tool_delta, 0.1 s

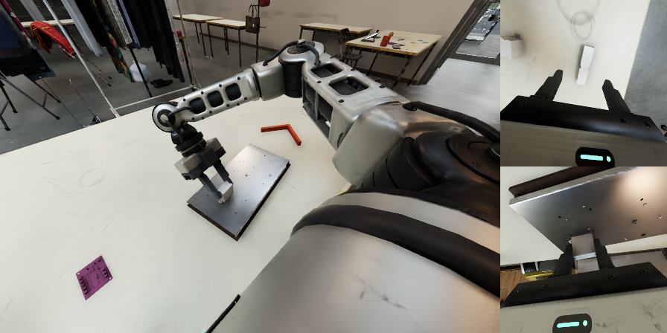R -72 358 265, 47 82 -32, 56 0 83, 37. L -573 331 -106, 0 100 0, -89 0 -45, 75. Base. Head -43 46. Camera 425, 0 72 69, 100 0 0

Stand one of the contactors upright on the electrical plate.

R501500501500500500463 E500500
